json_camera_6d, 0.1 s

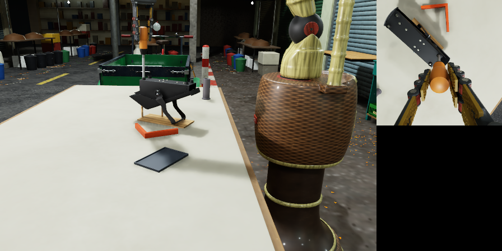R -179 -357 1228, -6 94 34, -92 8 -37, 36. Base. Camera 400, 1 -95 -31
{"arm": {"position": [-0.179, -0.357, 1.228], "rotation": [0.377, 0.331, -0.865, -0.924, 0.077, -0.374], "gripper": 0.036}, "base": [0.000, 0.000, 0.000]}

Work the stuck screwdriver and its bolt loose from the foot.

{"arm": {"position": [-0.179, -0.360, 1.228], "rotation": [0.376, 0.331, -0.865, -0.924, 0.071, -0.375], "gripper": 0.020}, "base": [0.000, 0.000, 0.000]}
